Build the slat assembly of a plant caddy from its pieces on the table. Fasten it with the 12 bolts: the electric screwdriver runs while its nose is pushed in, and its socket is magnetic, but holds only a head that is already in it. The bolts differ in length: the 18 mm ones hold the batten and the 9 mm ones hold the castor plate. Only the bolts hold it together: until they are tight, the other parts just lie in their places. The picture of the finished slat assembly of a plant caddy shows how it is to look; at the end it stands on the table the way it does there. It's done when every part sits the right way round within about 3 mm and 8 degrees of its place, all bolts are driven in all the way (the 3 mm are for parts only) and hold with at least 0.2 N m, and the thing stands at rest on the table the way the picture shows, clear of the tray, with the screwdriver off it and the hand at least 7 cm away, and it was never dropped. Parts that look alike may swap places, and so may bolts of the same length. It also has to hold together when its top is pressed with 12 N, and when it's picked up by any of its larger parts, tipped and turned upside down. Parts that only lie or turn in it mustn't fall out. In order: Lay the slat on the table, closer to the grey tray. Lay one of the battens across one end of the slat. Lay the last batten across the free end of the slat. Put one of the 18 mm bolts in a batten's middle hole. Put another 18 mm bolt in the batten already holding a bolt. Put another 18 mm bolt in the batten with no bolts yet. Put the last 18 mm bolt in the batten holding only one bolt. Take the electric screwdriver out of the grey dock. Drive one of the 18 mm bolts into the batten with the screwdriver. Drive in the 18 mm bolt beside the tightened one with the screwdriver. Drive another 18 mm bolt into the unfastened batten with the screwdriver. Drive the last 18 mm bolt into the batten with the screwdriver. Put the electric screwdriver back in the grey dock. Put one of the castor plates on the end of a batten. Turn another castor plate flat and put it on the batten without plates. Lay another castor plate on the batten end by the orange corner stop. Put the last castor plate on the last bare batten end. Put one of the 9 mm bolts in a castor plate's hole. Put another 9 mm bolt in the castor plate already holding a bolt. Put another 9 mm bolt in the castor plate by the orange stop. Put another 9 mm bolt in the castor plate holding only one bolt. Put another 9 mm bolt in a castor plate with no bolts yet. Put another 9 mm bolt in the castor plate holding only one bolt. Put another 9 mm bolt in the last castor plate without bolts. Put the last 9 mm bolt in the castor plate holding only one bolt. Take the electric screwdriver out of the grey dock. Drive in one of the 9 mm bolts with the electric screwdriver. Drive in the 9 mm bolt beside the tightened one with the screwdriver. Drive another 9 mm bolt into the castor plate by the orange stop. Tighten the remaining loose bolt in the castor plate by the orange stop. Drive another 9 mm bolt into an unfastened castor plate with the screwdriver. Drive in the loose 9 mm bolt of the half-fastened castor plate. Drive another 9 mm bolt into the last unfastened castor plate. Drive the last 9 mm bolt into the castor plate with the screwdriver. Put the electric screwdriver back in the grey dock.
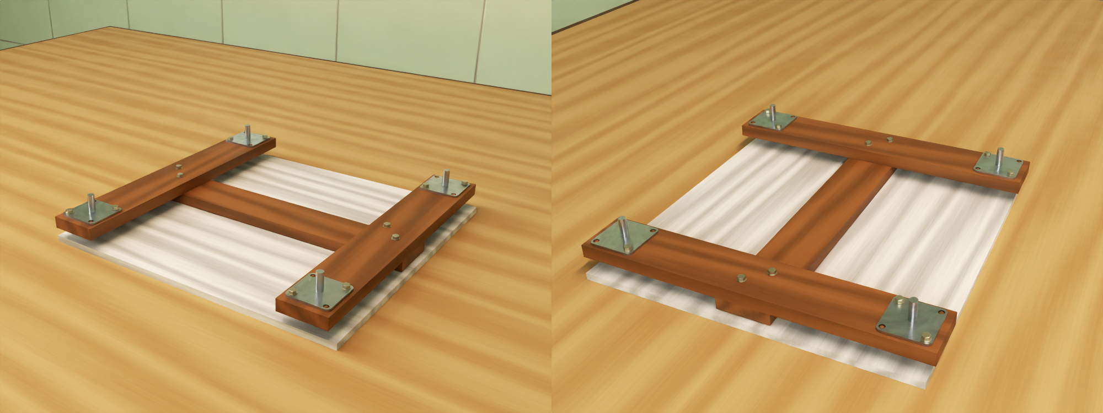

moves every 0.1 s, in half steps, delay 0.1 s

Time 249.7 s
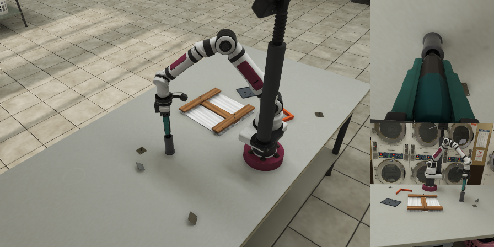C539 R471713504500600500504500400027

R500404500
R503416499
R505440503500502500500
R508466511500504500500
R519484528500510500500
